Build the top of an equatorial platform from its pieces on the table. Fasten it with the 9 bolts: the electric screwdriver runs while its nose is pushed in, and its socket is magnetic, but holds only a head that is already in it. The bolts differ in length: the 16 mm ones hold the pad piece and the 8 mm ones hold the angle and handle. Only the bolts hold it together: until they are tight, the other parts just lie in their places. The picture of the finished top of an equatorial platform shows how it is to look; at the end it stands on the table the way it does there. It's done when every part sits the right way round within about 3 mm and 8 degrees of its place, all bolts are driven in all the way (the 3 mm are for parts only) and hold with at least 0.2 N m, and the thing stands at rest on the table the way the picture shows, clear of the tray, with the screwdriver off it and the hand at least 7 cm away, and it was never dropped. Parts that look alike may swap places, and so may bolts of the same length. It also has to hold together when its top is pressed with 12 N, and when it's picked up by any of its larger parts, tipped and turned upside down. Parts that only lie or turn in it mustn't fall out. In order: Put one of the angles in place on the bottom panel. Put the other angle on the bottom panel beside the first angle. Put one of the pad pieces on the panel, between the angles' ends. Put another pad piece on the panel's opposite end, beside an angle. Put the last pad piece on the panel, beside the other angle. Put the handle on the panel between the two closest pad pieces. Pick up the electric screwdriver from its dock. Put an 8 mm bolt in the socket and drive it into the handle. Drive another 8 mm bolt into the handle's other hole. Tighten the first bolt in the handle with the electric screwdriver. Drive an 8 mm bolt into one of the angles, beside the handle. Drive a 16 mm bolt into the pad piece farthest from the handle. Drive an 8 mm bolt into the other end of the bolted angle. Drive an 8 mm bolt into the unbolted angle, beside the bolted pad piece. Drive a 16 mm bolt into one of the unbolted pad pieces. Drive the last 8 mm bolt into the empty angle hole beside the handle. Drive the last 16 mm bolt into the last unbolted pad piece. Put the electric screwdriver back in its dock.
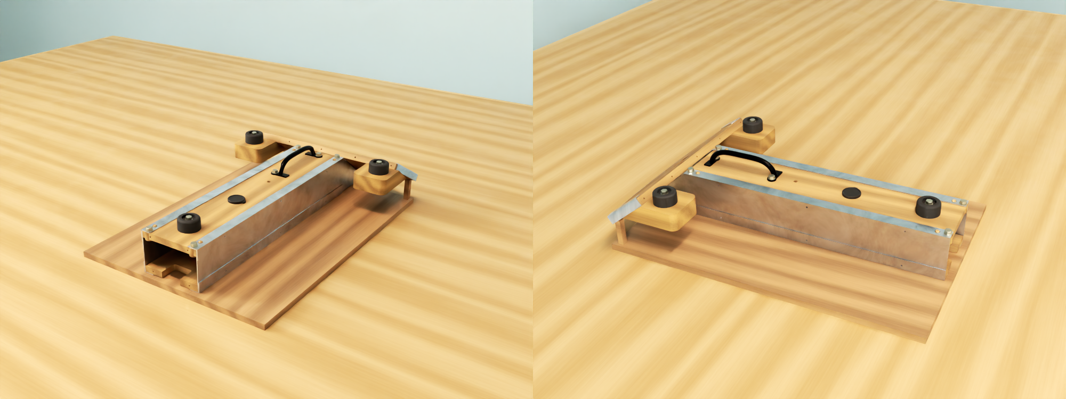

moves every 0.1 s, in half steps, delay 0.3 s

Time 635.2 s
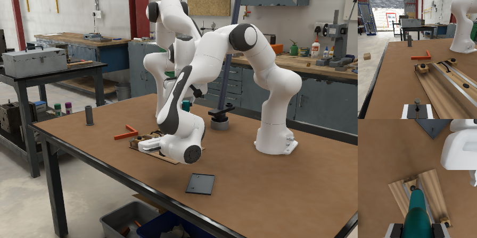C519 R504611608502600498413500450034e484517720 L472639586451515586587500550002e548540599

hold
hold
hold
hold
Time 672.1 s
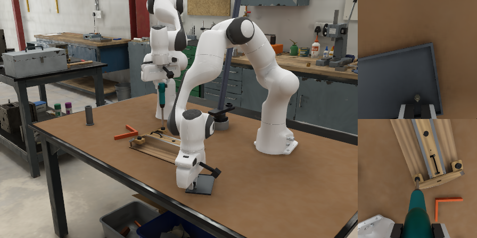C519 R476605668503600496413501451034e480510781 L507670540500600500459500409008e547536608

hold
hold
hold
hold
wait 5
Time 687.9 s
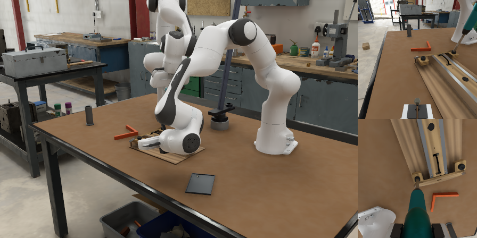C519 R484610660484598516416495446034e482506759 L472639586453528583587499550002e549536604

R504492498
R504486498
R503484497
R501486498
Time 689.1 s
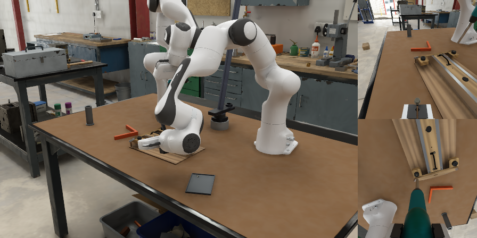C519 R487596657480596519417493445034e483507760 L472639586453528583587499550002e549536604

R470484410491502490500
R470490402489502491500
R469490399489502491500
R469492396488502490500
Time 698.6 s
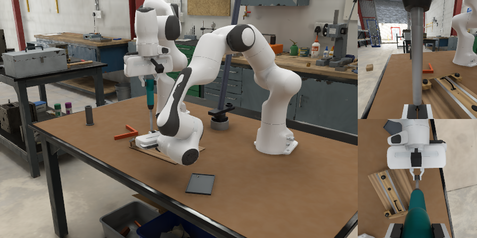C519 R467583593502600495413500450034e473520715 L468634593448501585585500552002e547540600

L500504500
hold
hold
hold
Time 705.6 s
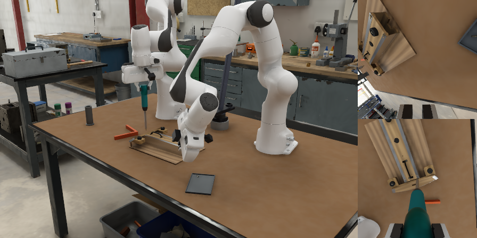C519 R456604650503600497413501450034e479506760 L497641570467581548505553415012e567518614

L530504486463570501500
L530504486467572493500
L531504484465572489500
L531508484466570490500
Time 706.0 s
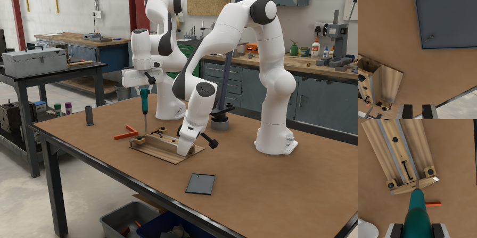C519 R456607650503600496413501450034e479506758 L503642567479593530458520411012e571515618

L526516488471560491500
L522526489477548494500
L515536494484532497500
L513546497490518499500
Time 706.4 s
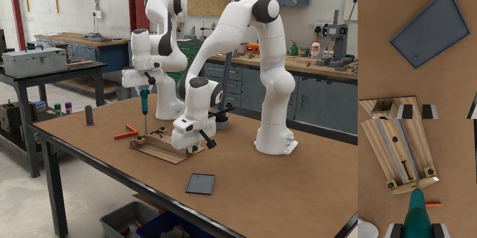C519 R456607650503600496413501450034e479506758 L510643563495599513418504443012e574514619

L507554501e450526500
L504558501
L500558503
L500552500
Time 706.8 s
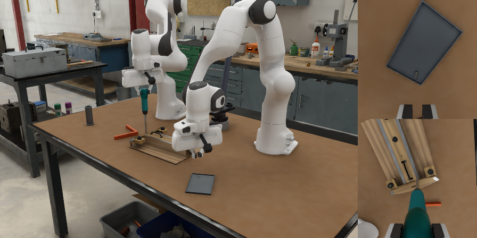C519 R456607650503600496413501450034e479506758 L513650562499600501406500466012e569516619

L500540500
L501526498
L501514498
hold
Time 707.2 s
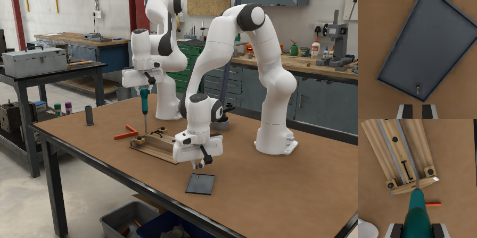C519 R456607650503600496413501450034e479506758 L514662562500600500406500466012e559522617

hold
hold
hold
hold
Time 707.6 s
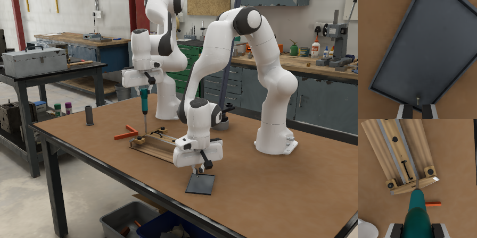C519 R456607650503600496413501450034e479506758 L514666562500600500406500466012e557524615

hold
hold
hold
hold
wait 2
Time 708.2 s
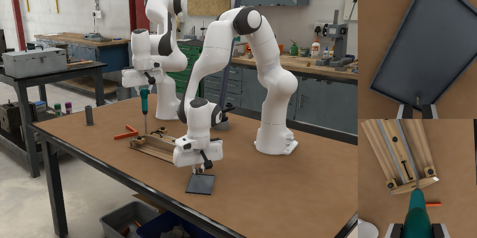C519 R456607650503600496413501450034e479506758 L514665562500600500406500466012e557524615

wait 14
L500502500
R500500497 L501506498500502500500
L501512496
R501502498 L501518493500504500500
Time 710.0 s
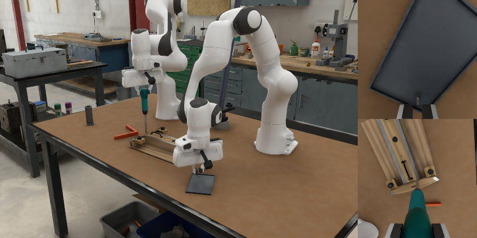C519 R456607650503600496413501450034e479506758 L514665562500600500406500466012e557524615

R502502501 L501520493
L501516496501502498500
L500508497500502500500
hold
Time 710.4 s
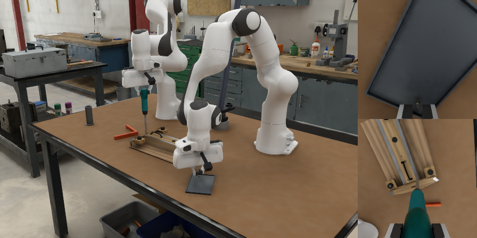C519 R456608650503600496413501450034e479506757 L514668561500600500405500468012e555527613

L500502500
hold
hold
hold
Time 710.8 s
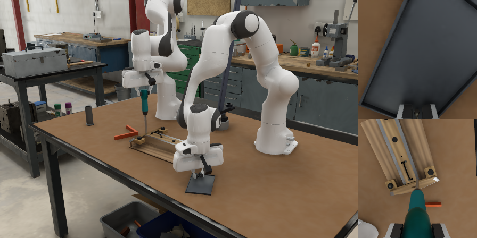C519 R456608650503600496413501450034e479506757 L514670561500600500405500469012e554527613

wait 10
L500500500500500500495
hold
hold
hold
L500500500500500500497
hold
hold
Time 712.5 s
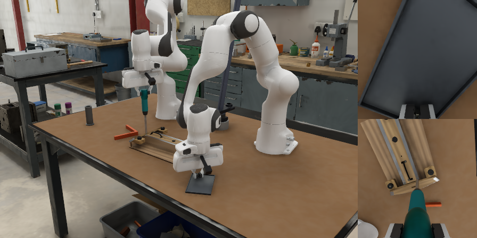C519 R456608650503600496413501450034e479506757 L514670561500600500405500469007e554528613

L501498498
L504496493
L506494484
L507496480
L505500481
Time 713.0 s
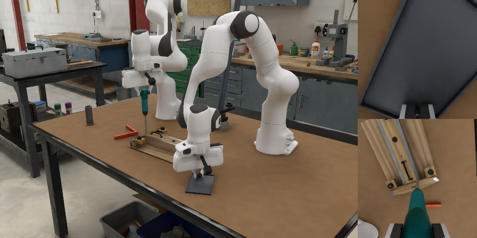C519 R456608650503600496413501450034e479506757 L514670560500600500405500469006e554527612

L503504487
L501504496
hold
hold
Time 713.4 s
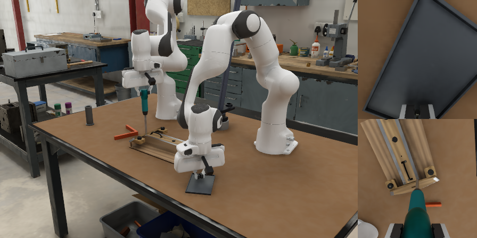C519 R456608650503600496413501450034e479506758 L515669557500600500405500469006e554528611

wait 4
L500500500500500500505
hold
hold
hold
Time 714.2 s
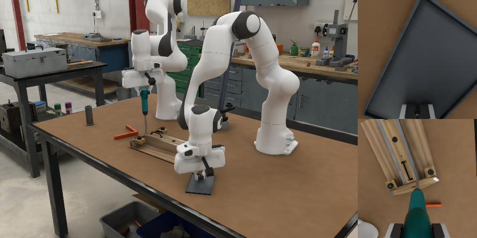C519 R456608650503600496413501450034e479506757 L515670556500600500405500469006e554528611

hold
L500496500
L500492500
L499486504500500500503
L498484512
L493486518e503492521
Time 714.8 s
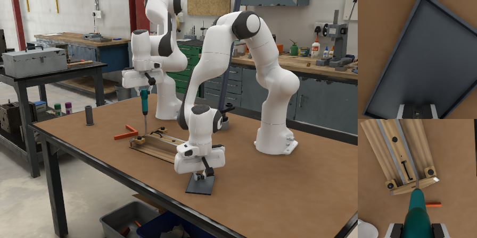C519 R456608650503600496413501450034e479506757 L515670556500600500405500469011e554528611

L492492522
L495498519500500500495
L498500509
hold
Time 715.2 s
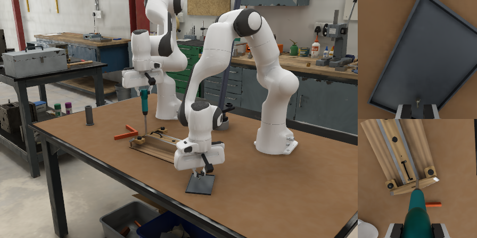C519 R456608650503600496413501450034e479506757 L514667559500600500405500469014e556525614

L499500502
hold
hold
hold
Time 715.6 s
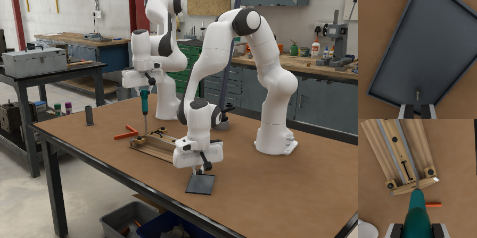C519 R456608650503600496413501450034e479506757 L514666561500600500405500469008e556525615

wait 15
R498498499 L500504500
L498510499
R498502499 L498514499500500497500
L500516500
R500504500 L500514500
R501502498 L501510498
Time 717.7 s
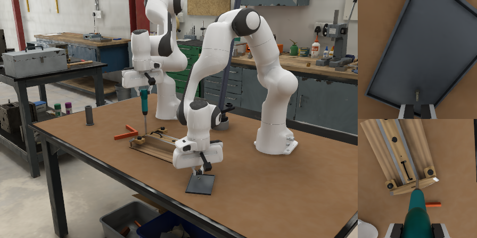C519 R456608650503600496413501450034e479506757 L513667561500600500405500469008e555526615

R500502500 L500506500
R500502500
hold
hold
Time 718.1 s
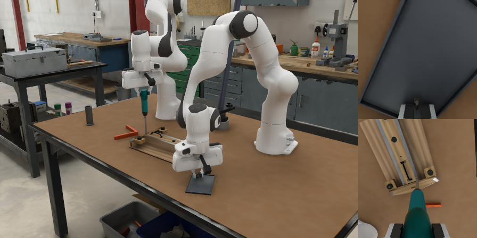C519 R456609650503600497413501450034e478506757 L514670561501600500405501469008e553528614

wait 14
L500500500500500500492
R500498500
R500494500
R502494501
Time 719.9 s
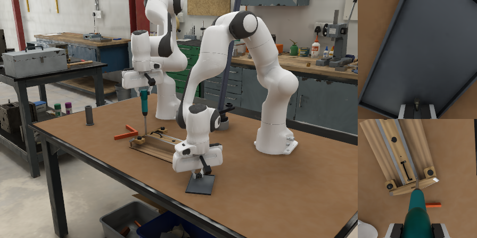C519 R456609650503600496413501450034e478506757 L513671561501600500405501469008e553528614

R502496501
R502500501
R500504500
R500504500
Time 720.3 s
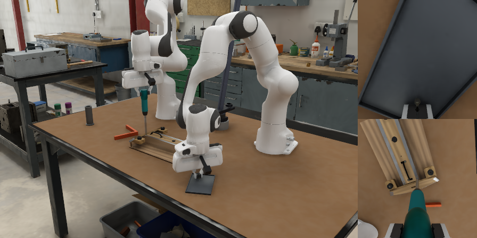C519 R456608650503600497413501450034e479506757 L514671561501600500405501469002e553528614

R500504500
R500500500502500501500
hold
hold
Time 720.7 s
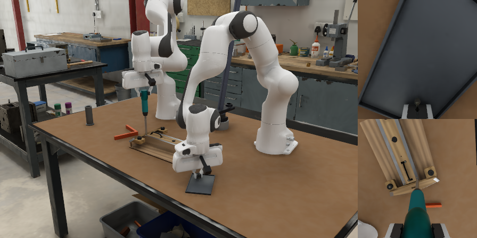C519 R456609650503600496413501450034e479506757 L514671561501600500405501469002e553528614

hold
hold
hold
hold
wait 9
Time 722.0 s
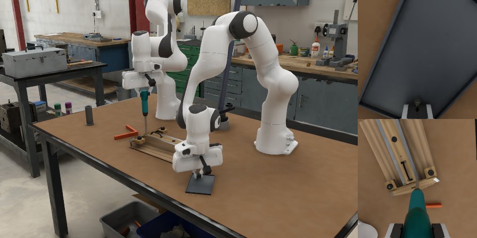C519 R456609650503600496413500450034e479506757 L513671561501600500405501469002e553528614

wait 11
L500498500
L500496500
L500490500
L500484500
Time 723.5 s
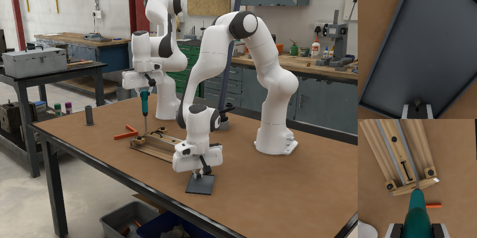C519 R456609650503600496413500450034e479506757 L514671561501600500405501469002e553528614

L500472500
L498458499
R500502500 L498440499
R500506500 L498428499
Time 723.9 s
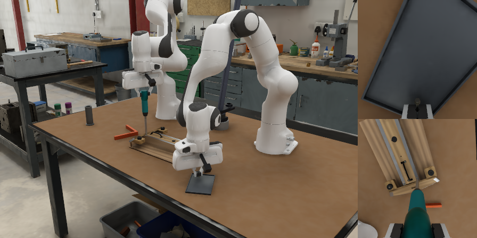C519 R456609650503600496413500450034e479506757 L514668561501600500405501469002e554527614

R500508500502500501500 L498424499503498500500
R500510503 L497426503504492498500
R500512503 L493438505508480499500
L485452508514466502500
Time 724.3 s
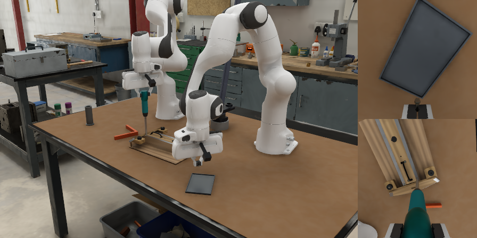C519 R456610650503600496413501450034e478506756 L513655561501600500405500469002e563520618

L480472509523450504500
L474486512527436505500e493504499
R499510502 L470494514530428507500
L466498516529428509500
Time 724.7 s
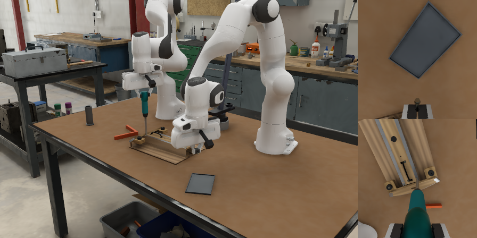C519 R456610650503600496413500450034e478506756 L511643562499600508413503452002e573514619

L467500514530428504500
L469500516533430498500
L470498514538430492500
L470498514543432489500
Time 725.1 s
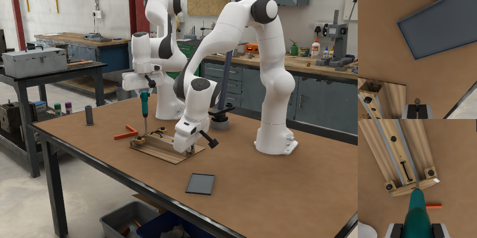C519 R456611650503600497413501450034e478506756 L505642565486596525448515416002e572515618

L469498516547436487500e471516491
R500510503 L469498516549438488500
L470498514548438486500
L471498513549440478500
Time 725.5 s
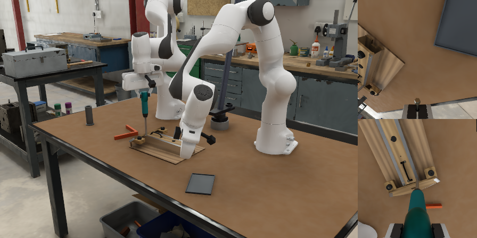C519 R456611650503600497413501450034e478506756 L498641569474586544503546411002e566518616

L470498514553446471500
R500510503 L470496511555450468500
L471496513558454468500
L473496514560456469500
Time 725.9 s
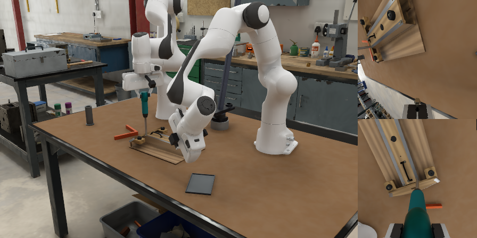C519 R456611650503600496413501450034e478506756 L491641572463572559546569444002e561522613

L472498515561458467500e468534476
L471498513561464465500
R499508502 L473500514560470459500
L474498512560476456500
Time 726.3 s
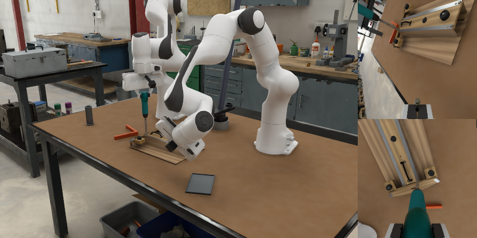C519 R456611650503600496413500450034e478506756 L486640575458556571572569489002e557526609

L472498515560480456500
L473498514559480460500
L473498519551482467500e481532482
L475498524542486475500
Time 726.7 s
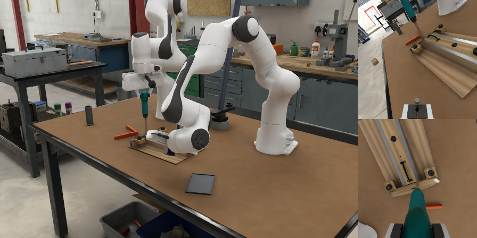C519 R456611650503600497413501450034e478506755 L480639578455536582587538531002e551533604

L476500529528492485500
L481502526515496492500
L486502523505498497500
L491500514
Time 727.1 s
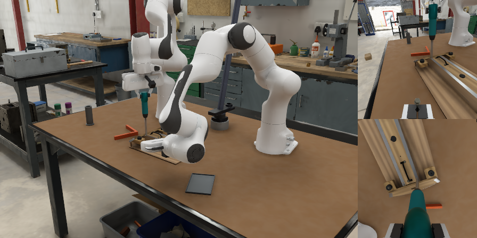C519 R456611650503600497413501450034e478506755 L474639583452517586587504548002e547540601

L496500507
hold
hold
L500500500
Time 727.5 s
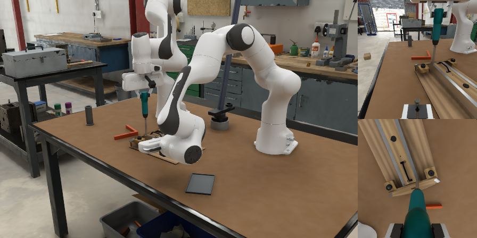C519 R456611650503600497413501450034e478506755 L471639586451515586587499550002e546540601

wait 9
R500506503502498501500
R499502502502494501500
R499500502502492501500
R499498502502494501500
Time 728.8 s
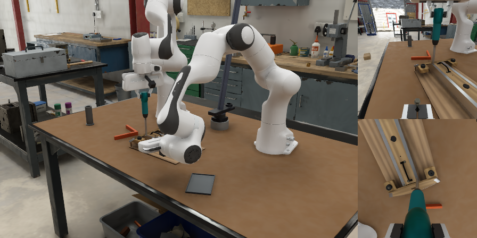C519 R456611650503600497413501450034e478506755 L471639587451515586587500550002e546540601

R502498501
R500494500502498501500
R500488500
R500480500
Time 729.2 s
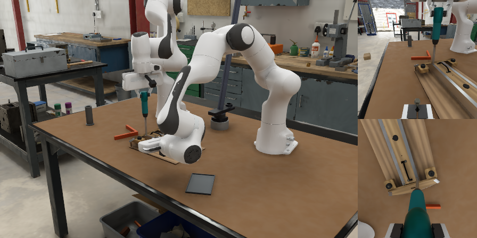C519 R456611650503600497416501446034e478506756 L471639587451515586587500550002e546540601

R500478500
R500480500
R499468502
R499450502
